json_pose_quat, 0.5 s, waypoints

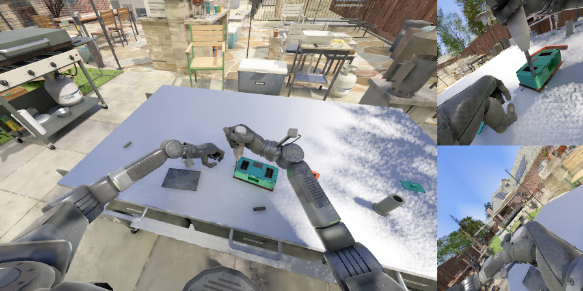R 474 104 246, -50 87 5, 86 48 17, 0, tips 36 64 103, 20 35 72, 5 33 72, -9 28 69, -21 27 68. L 537 136 33, 7 -41 -91, -72 61 -33, 1, tips 18 -35 106, 19 -59 108, 6 -43 74, -10 -40 66, -22 -39 59. Base. Head 14 42. Camera 105 21 598, 68 17 -71, 23 -97 -1
{"right": {"position": [0.474, 0.104, 0.246], "rotation": [0.594, -0.294, -0.623, -0.416], "gripper": 0.000, "thumb": [0.036, 0.064, 0.103], "index": [0.020, 0.035, 0.072], "middle": [0.005, 0.033, 0.072], "ring": [-0.009, 0.028, 0.069], "little": [-0.021, 0.027, 0.068]}, "left": {"position": [0.537, 0.136, 0.033], "rotation": [0.050, 0.393, -0.895, 0.207], "gripper": 0.001, "thumb": [0.018, -0.035, 0.106], "index": [0.019, -0.059, 0.108], "middle": [0.006, -0.043, 0.074], "ring": [-0.010, -0.040, 0.066], "little": [-0.022, -0.039, 0.059]}, "base": [0.000, 0.000, 0.000], "head": [0.236, 0.729]}

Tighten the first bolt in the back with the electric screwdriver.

{"right": {"position": [0.473, 0.104, 0.246], "rotation": [0.594, -0.295, -0.622, -0.415], "thumb": [0.034, 0.074, 0.097], "index": [0.021, 0.044, 0.051], "middle": [0.005, 0.043, 0.056], "ring": [-0.011, 0.040, 0.051], "little": [-0.022, 0.040, 0.046]}, "left": {"middle": [0.006, -0.044, 0.075], "little": [-0.021, -0.039, 0.060]}}
